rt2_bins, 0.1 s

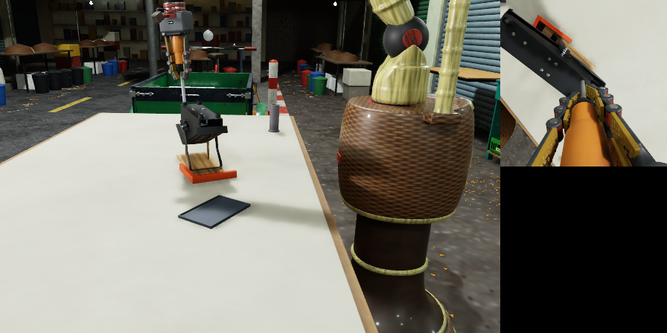R 706 12 271, -7 1 -100, 90 -42 -7, 25. Base. Camera 454 1289 400, 3 -95 -31, -100 -3 1

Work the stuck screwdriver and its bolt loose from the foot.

0 128 128 128 128 128 128 244 128 128 128
